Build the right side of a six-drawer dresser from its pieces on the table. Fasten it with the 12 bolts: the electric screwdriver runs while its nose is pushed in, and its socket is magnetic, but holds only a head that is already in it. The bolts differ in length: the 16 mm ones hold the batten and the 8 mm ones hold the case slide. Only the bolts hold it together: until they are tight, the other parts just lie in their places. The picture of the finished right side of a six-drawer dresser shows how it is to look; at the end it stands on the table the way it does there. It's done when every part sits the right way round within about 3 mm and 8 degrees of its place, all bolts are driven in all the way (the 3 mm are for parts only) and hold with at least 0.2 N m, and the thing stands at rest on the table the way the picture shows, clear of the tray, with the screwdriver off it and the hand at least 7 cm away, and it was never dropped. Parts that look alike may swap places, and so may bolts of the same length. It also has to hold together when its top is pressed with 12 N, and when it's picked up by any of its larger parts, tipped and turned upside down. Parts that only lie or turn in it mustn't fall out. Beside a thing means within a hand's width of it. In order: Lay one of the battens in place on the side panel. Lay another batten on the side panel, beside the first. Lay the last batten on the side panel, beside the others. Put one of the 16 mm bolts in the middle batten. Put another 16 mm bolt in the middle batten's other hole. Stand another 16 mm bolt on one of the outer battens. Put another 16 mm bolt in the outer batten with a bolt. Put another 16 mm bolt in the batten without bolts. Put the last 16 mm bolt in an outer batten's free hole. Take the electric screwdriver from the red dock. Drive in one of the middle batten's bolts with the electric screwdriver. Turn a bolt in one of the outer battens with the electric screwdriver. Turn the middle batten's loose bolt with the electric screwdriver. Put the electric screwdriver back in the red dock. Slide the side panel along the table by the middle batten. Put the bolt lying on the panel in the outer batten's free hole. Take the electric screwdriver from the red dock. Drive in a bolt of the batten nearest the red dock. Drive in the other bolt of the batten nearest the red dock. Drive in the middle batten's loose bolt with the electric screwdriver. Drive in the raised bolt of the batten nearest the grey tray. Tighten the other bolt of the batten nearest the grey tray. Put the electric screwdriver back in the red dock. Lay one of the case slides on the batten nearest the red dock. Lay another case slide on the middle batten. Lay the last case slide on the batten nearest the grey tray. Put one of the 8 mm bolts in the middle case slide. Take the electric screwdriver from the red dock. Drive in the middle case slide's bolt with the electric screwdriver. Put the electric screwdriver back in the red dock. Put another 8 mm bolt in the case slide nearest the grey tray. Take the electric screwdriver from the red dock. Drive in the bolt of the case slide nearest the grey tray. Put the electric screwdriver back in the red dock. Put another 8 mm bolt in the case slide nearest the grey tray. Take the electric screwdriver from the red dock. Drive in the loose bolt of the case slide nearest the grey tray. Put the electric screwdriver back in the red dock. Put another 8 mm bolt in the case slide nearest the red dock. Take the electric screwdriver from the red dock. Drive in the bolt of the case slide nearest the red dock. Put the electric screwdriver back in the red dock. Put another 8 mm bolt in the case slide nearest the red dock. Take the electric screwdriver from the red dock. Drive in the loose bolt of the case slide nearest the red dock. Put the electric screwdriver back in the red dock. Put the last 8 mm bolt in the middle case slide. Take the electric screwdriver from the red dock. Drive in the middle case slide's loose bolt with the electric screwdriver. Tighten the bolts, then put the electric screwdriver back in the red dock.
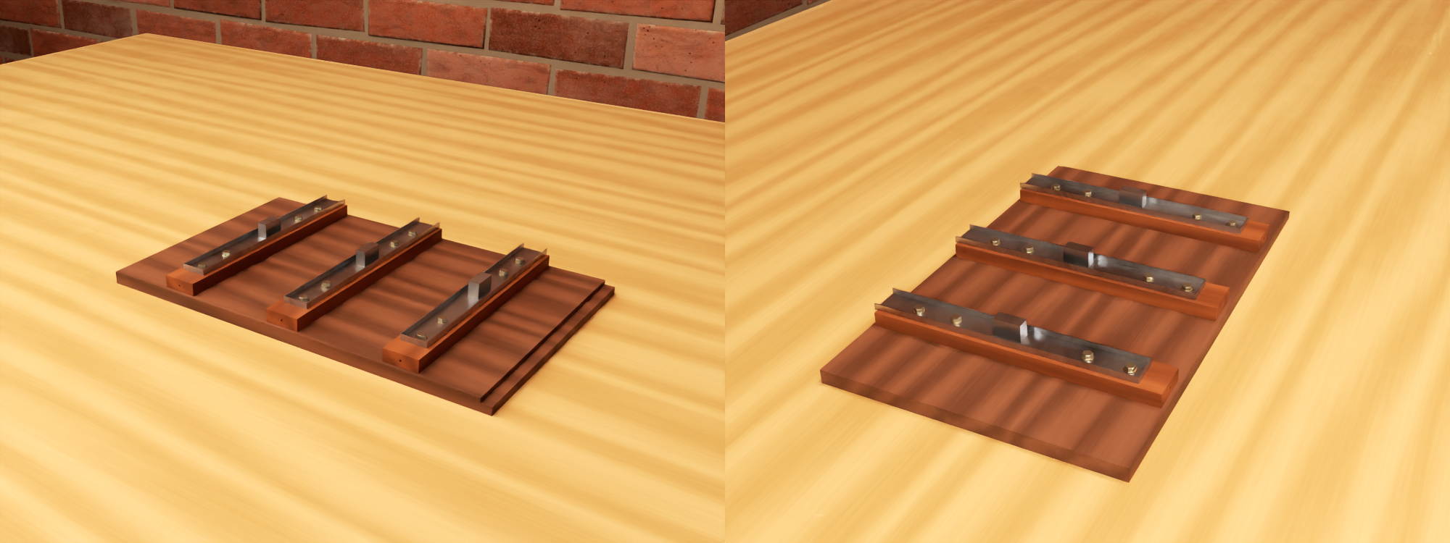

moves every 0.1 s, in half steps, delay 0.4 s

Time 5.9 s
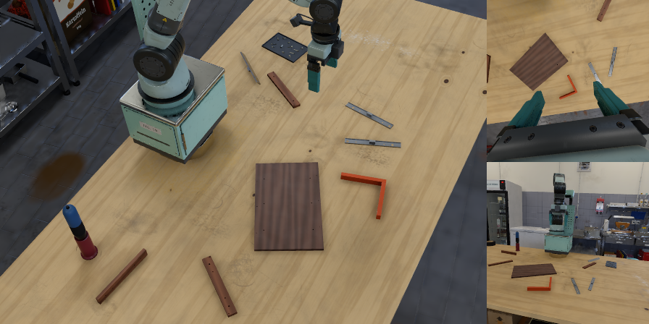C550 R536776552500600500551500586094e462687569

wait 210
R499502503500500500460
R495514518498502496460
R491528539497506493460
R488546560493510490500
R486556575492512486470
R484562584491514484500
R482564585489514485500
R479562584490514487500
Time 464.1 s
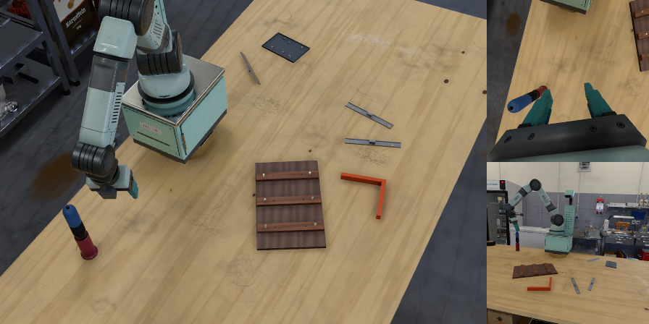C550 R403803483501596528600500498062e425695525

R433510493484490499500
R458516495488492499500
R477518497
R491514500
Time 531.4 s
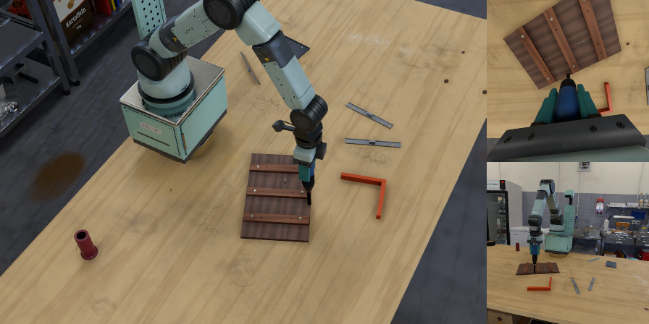C550 R524829515500600500537500593036e481706542

hold
R500506500
R503504503499500503500
R506502508494500505500
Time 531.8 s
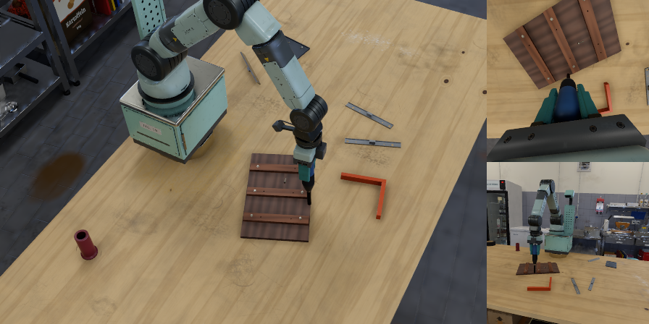C550 R524829515500600500537500593036e481706542

R505502520484500503500
R501504530476500500500
R498506538471500500500
R498510543470500501500
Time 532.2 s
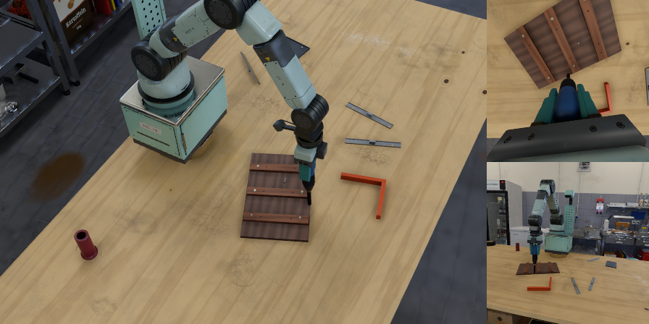C550 R525829515499600499537501593036e482706542

R499510540470500501500
R498512538474500501500
R497512532478500501500
R499508527483500501500
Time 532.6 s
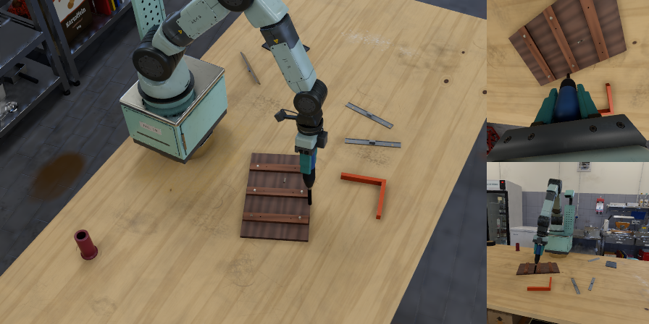C550 R525829521498598481537518591036e486705555

R499500516
R499490507498500501500
R499480498502500499500
R500472496502500499500
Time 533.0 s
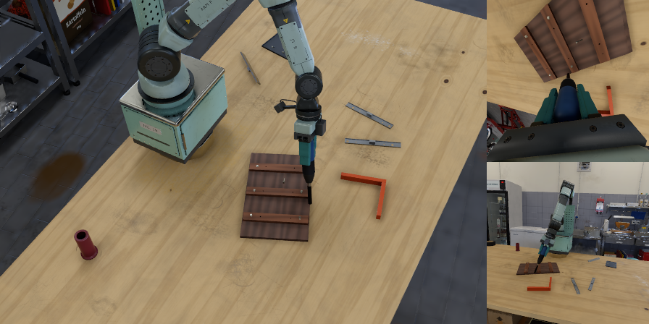C550 R525831528498593462537535586036e493707578

R501474493504500500500
R502476495504500500500
R502482495504500500500
R500486496
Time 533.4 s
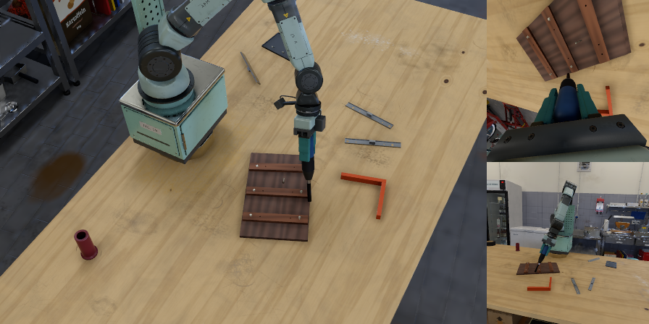C550 R525828529498592461537537585036e493707583

R499492498502500499500
hold
hold
hold
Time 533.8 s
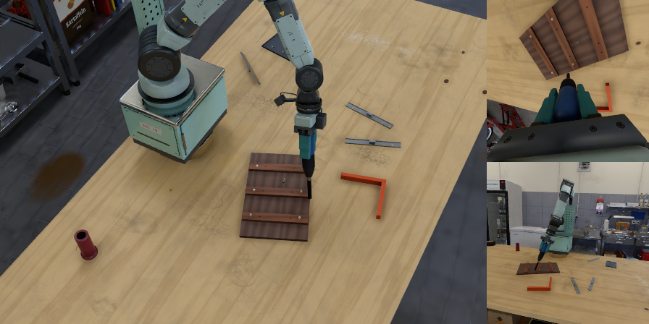C550 R525824528498593465537534586036e489704579

hold
hold
hold
hold
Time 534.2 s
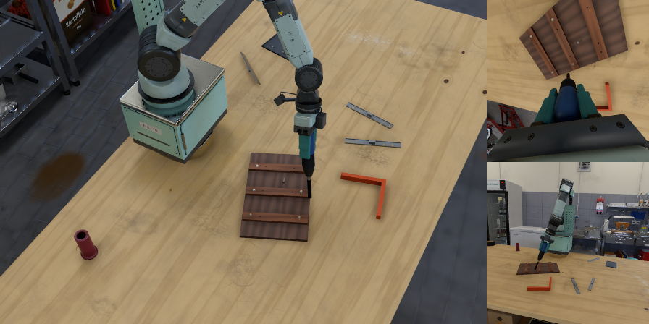C550 R525824528498594465537533587036e488703577

hold
hold
hold
hold
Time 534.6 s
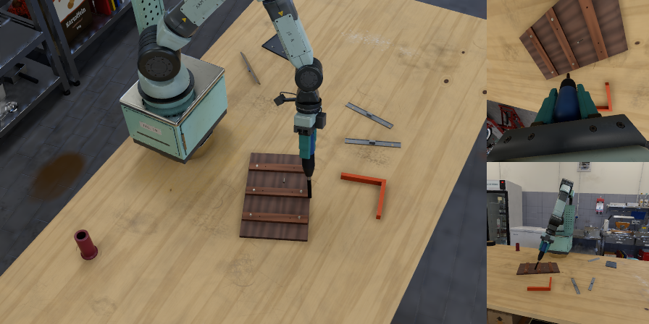C550 R525824528498594465537533587036e488703578

hold
hold
hold
hold
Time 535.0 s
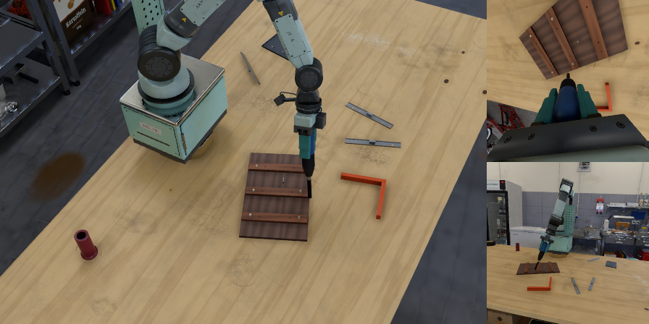C550 R525824528498594465537533587036e488703578

hold
hold
hold
hold
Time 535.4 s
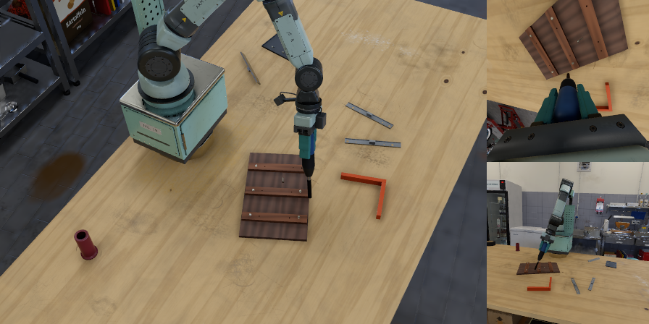C550 R525824528498594465537533587036e488703578

hold
hold
hold
hold
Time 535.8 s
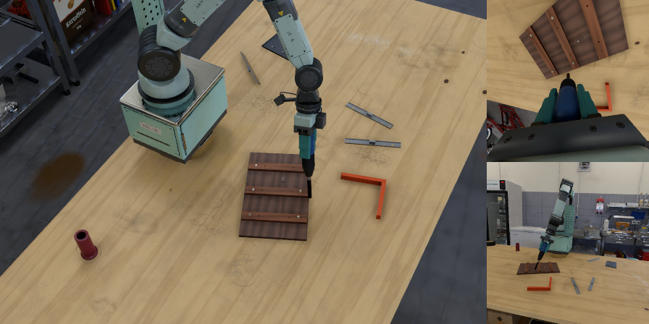C550 R525824528498594465537533587036e488703578

hold
hold
hold
hold
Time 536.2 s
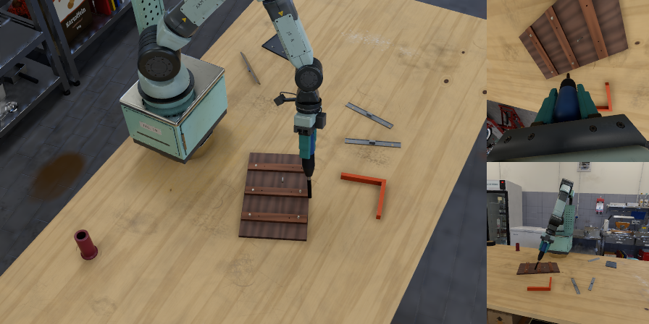C550 R525824528498594465537533587036e488703578

hold
hold
hold
hold
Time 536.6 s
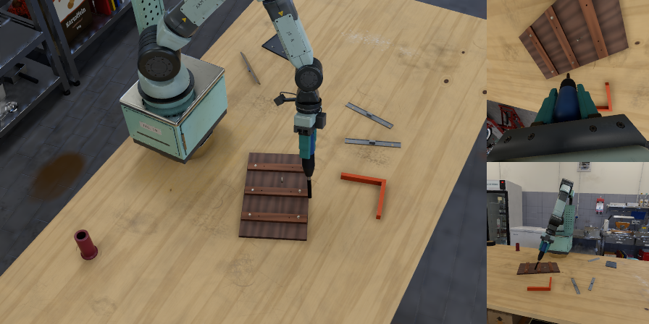C550 R525824528498594465537533587036e488703578

hold
hold
hold
hold
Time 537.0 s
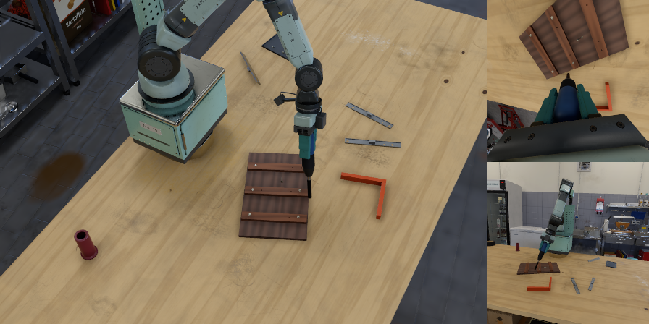C550 R525824528498594465537533587036e488703578

hold
hold
hold
hold
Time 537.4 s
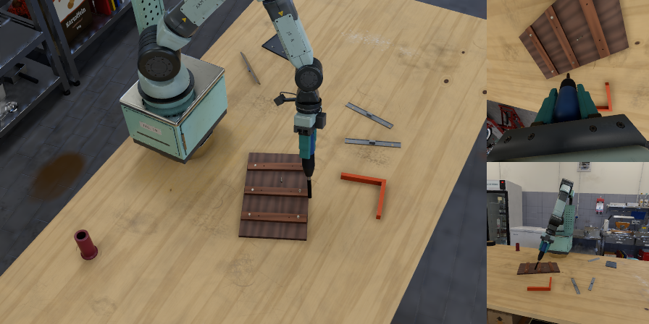C550 R525824528498594465537533587036e488703578

hold
hold
hold
hold
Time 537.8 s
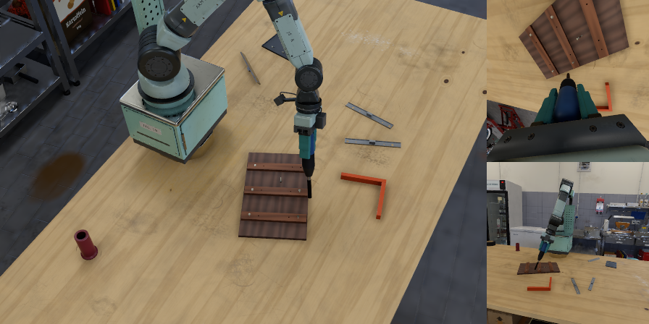C550 R525824528498594465537533587036e488703578

hold
hold
hold
hold
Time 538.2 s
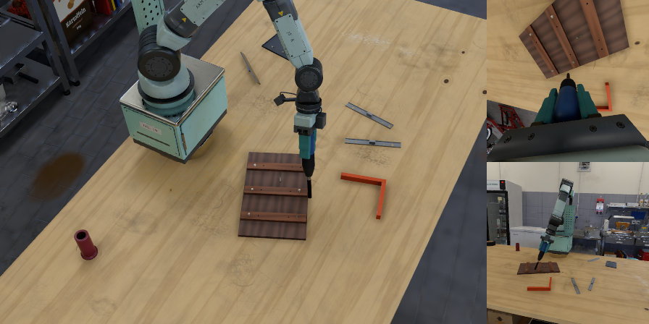C550 R525824528498594465537533587036e488703578

hold
hold
hold
hold
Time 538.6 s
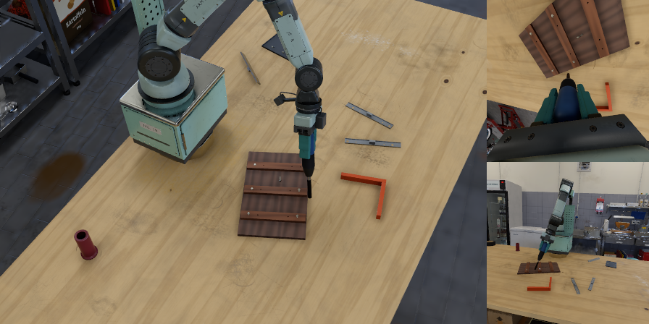C550 R525824528498594465537533587036e488703578

hold
hold
hold
hold
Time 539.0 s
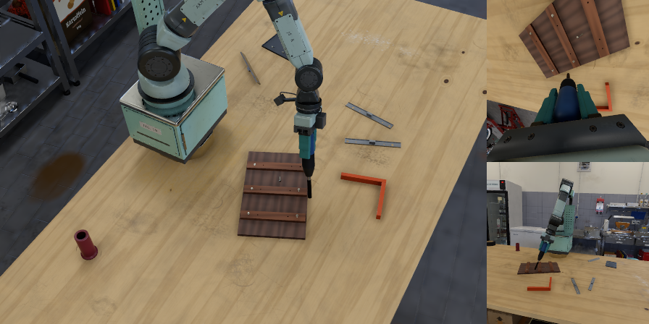C550 R525824528498594465537533587036e488703578

hold
hold
hold
hold
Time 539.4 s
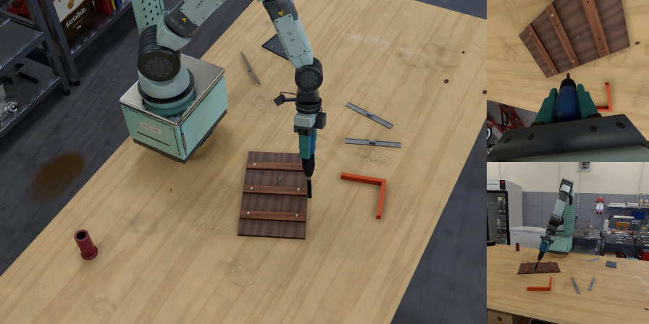C550 R525824528498594465537533587036e488703578

hold
hold
hold
hold
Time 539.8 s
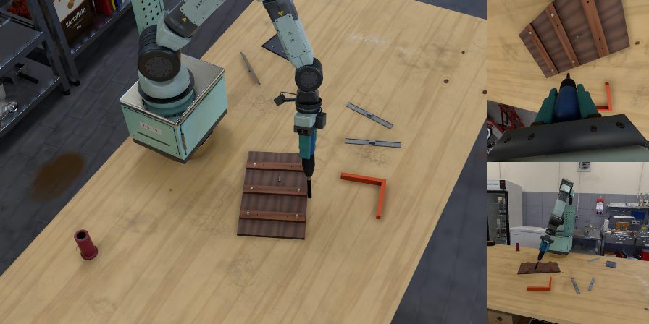C550 R525824528498594465537533587036e488703578

hold
hold
hold
hold
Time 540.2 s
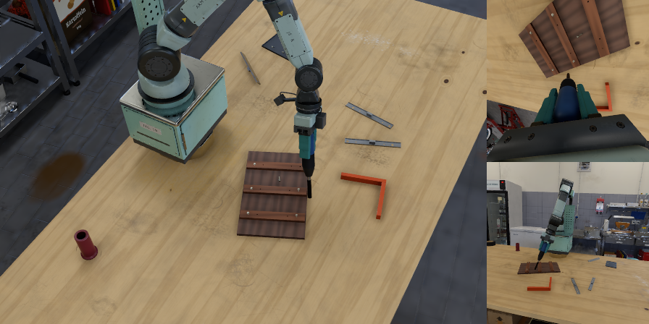C550 R525824528498594465537533587036e488703578

hold
hold
hold
hold
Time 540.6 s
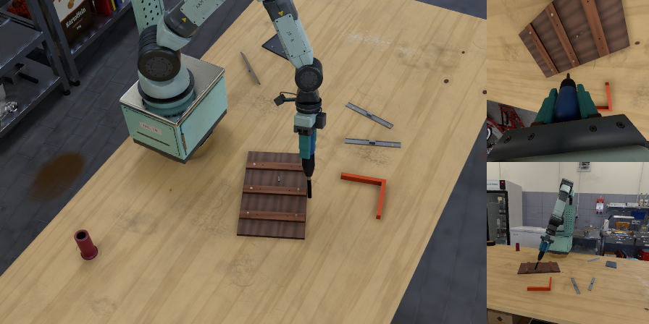C550 R525824528498594465537533587036e488703578

hold
hold
hold
hold
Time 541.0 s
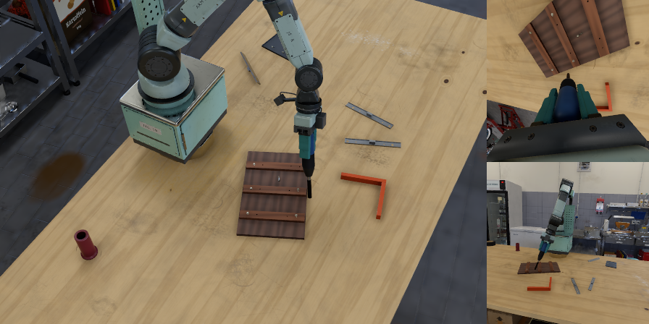C550 R525824528498594465537533587036e488703578

hold
hold
hold
hold
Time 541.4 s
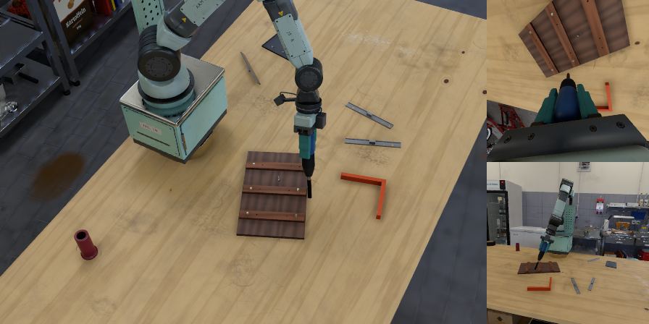C550 R525824528498594465537533587036e488703578

hold
hold
hold
hold
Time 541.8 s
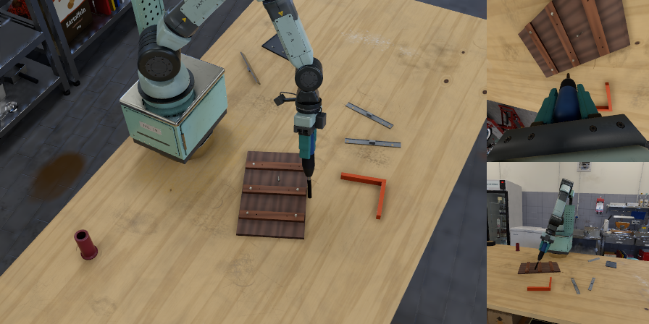C550 R525824528498594465537533587036e488703578

hold
hold
hold
hold
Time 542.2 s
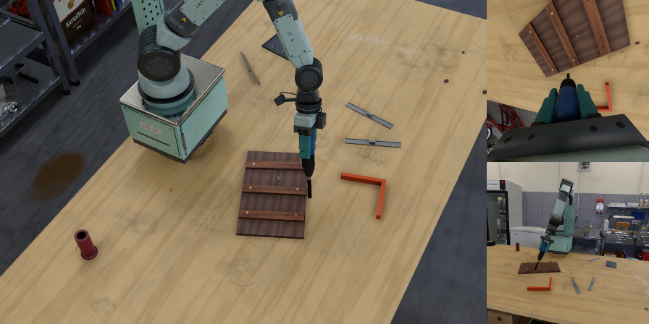C550 R525824528498594465537533587036e488703578

hold
hold
hold
hold
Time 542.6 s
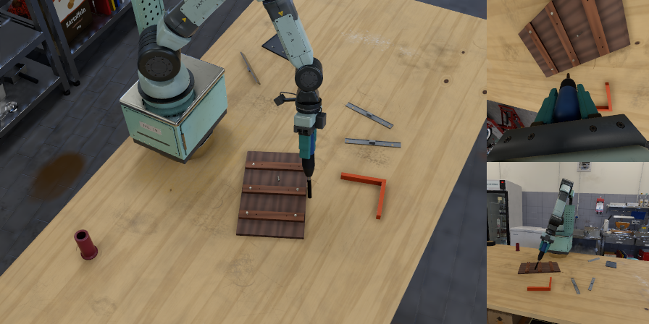C550 R525824528498594465537533587036e488703578

hold
hold
hold
hold
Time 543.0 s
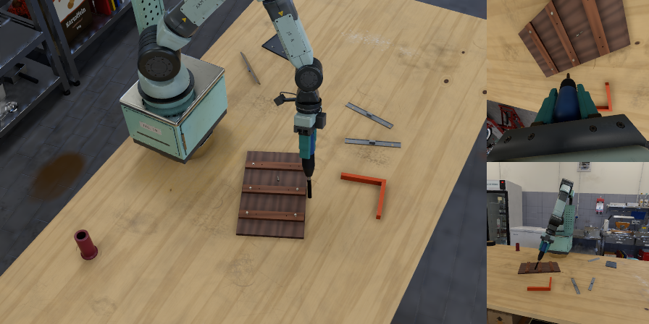C550 R525824528498594465537533587036e488703578

hold
R499498498
R482492489
R460486474503500501500
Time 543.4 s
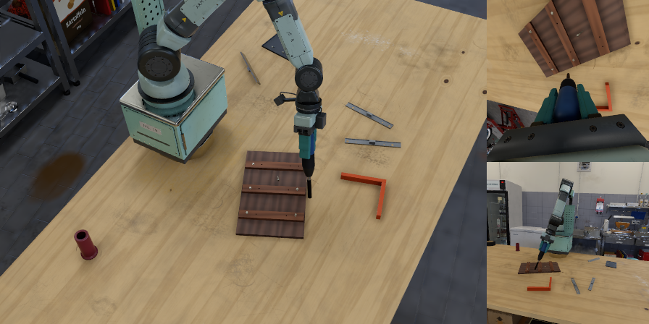C550 R525824528498594465537533587036e488703578

R433478460504500500500
R416474451507500501500
R404472445507500501500
R404472445507500501500
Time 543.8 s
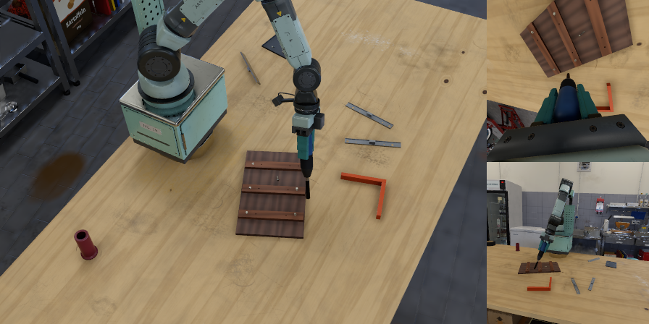C550 R522823526498594465537533587036e488702577

R403474446506498499500
R402476450506500499500
R400478454507500501500
R396478455507500501500
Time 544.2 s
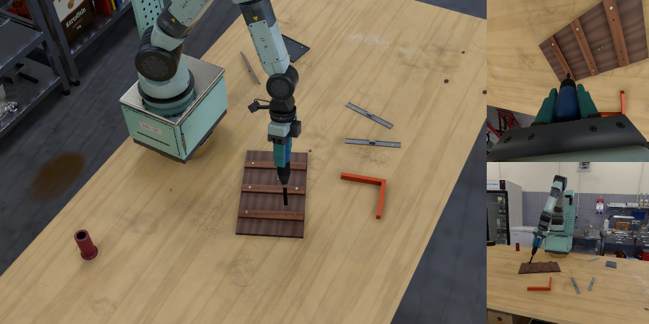C550 R505818516498595470537529588036e478695568

R397478457507500501500
R394478456507500501500
R393480459507500501500
R394480460505500502500
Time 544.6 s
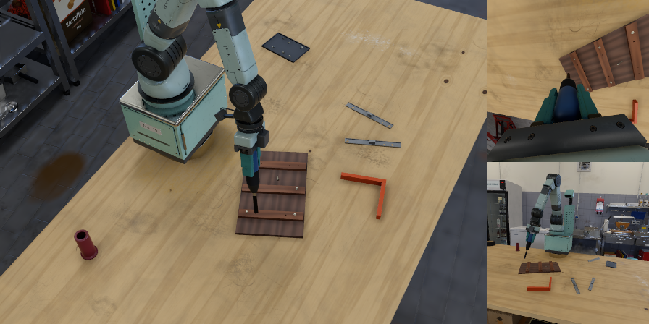C550 R485814506498597475537524590036e463689557

R395480462505500502500
R396480464506500499500
R392480466506500499500
R393482468507500501500
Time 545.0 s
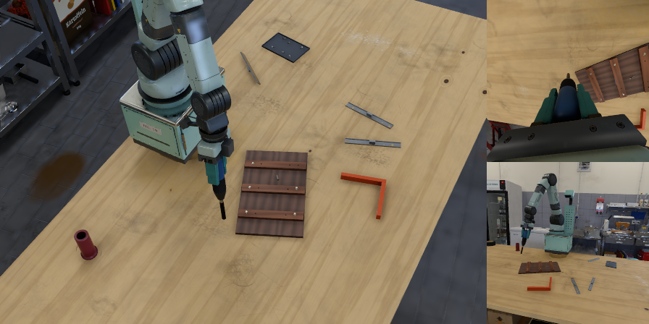C550 R462810498498598480536519591036e447685551

R388482467507500501500
R387482470507500501500
R386482473505500502500
R387484475507498501500
